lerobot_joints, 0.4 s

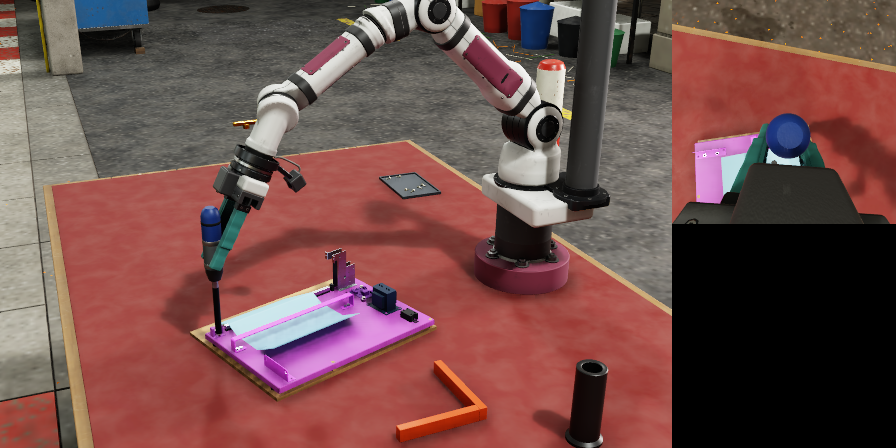R joints -5 40 83 -8 34 -10, 578 55 918, 47 5 -88, 10 -99 0, 30. Camera 795 1218 1456, -31 -87 -38, -94 34 -2
{"j1.pos": -5.3, "j2.pos": 40.1, "j3.pos": 83.1, "j4.pos": -8.0, "j5.pos": 33.7, "j6.pos": -9.5, "grip.pos": 37}

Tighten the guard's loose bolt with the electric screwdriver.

{"j1.pos": -5.2, "j2.pos": 40.6, "j3.pos": 83.1, "j4.pos": -7.8, "j5.pos": 33.3, "j6.pos": -9.5, "grip.pos": 0}
